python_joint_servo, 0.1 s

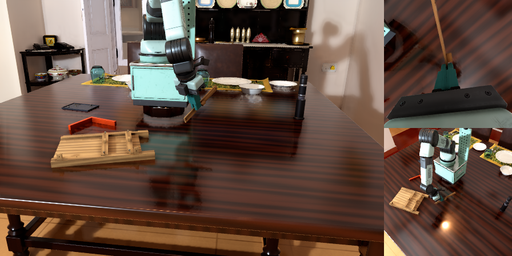R joints -18 46 5 110 24 45 34, 330 189 129, -41 21 -89, 53 85 -4, 3. Camera 1436 313 429, -94 -12 -33, -13 99 1
arm.servo_j([-0.318, 0.801, 0.089, 1.924, 0.427, 0.785, 0.601])
arm.gripper.move(0.003)

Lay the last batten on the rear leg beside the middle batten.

arm.servo_j([-0.183, 0.816, 0.101, 1.894, 0.387, 0.817, 0.426])
arm.gripper.move(0.000)
